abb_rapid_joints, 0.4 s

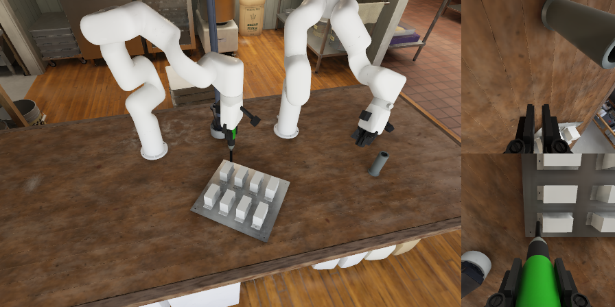R joints 50 -16 8 135 3 62 4, 258 -4 982, 0 0 -100, 79 -61 0, 34. L joints -75 -10 20 146 38 58 3, 329 544 889, 31 -38 -87, 93 -5 35, 8. Camera 989 -172 1624, -68 16 -71, 22 98 0
T_ROB_R: MoveAbsJ [49.6,-16.5,8.5,134.7,2.7,61.6,4.2], vmax, fine, tool0;
T_ROB_R: g_MoveTo 34.4;
T_ROB_L: MoveAbsJ [-75.0,-9.6,20.3,145.9,37.9,58.5,3.3], vmax, fine, tool0;
T_ROB_L: g_MoveTo 8.0;

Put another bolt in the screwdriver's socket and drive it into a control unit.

T_ROB_R: MoveAbsJ [49.6,-16.6,8.5,134.6,2.7,61.7,4.2], vmax, fine, tool0;
T_ROB_R: g_MoveTo 0.0;
T_ROB_L: MoveAbsJ [-80.3,-10.0,18.0,146.2,33.9,51.4,32.6], vmax, fine, tool0;
T_ROB_L: g_MoveTo 9.0;
